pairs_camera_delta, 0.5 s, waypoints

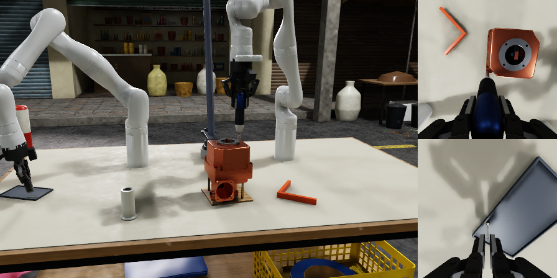R -603 153 1225, 17 93 32, -39 -24 89, 7. L 108 -129 1269, -1 97 25, -95 8 -32, 32. Camera 513, 0 -97 -25

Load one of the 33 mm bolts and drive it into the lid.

R: grip=+2 | L: position x=+0 y=+1 z=+0 grip=-10
